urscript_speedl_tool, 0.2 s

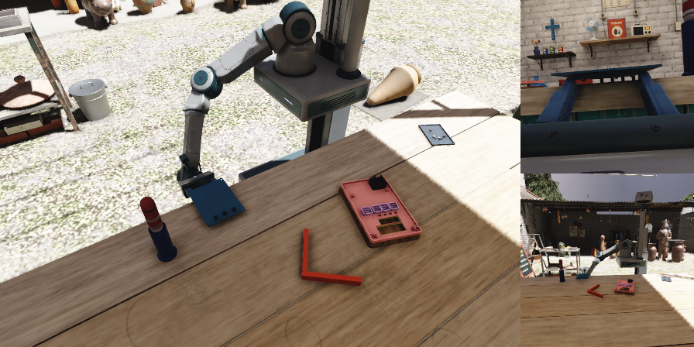R -172 693 651, 45 -48 -76, -86 0 -51, 68. Base. Camera 688, -1 69 72, 100 2 0

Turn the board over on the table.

speedl(in_tool([-0.002, 0.001, -0.001, -0.01, 0.02, 0.00]), a=5)
rq_move(121)
set_base([0.000, 0.000, 0.00])
